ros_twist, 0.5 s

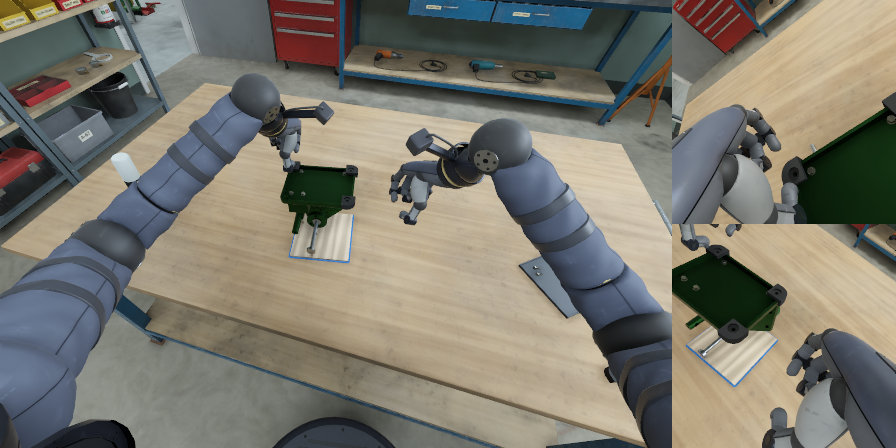R 525 -59 215, -23 30 -93, 95 29 -14, 22, tips 16 21 107, 17 72 108, 7 43 74, -10 40 66, -21 39 60. L 648 169 219, 0 0 -100, -100 -1 0, 22, tips 17 -21 107, 17 -73 107, 6 -44 74, -10 -40 66, -21 -39 59. Base. Head 7 50. Camera 127 9 637, 64 8 -77, 12 -99 0

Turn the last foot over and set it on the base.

right_twist: {linear: {x: -0.014, y: -0.205, z: -0.052}, angular: {x: 0.24, y: -0.09, z: 0.02}}
right_gripper: {position: 0.023}
right_thumb: {thumb_x: 0.000, thumb_y: 0.000, thumb_z: 0.000}
right_index: {index_x: 0.000, index_y: 0.000, index_z: 0.000}
right_middle: {middle_x: 0.000, middle_y: 0.000, middle_z: 0.000}
right_ring: {ring_x: 0.000, ring_y: 0.000, ring_z: 0.000}
right_little: {little_x: 0.000, little_y: 0.000, little_z: 0.000}
left_twist: {linear: {x: 0.000, y: 0.000, z: 0.000}, angular: {x: 0.00, y: 0.00, z: 0.00}}
left_gripper: {position: 0.023}
left_thumb: {thumb_x: 0.000, thumb_y: 0.000, thumb_z: 0.000}
left_index: {index_x: 0.000, index_y: 0.000, index_z: 0.000}
left_middle: {middle_x: 0.000, middle_y: 0.000, middle_z: 0.000}
left_ring: {ring_x: 0.000, ring_y: 0.000, ring_z: 0.000}
left_little: {little_x: 0.000, little_y: 0.000, little_z: 0.000}
cmd_vel: {linear: {x: 0.000, y: 0.000}, angular: {z: 0.000}}
head: {pan: 0.00, tilt: 0.00}
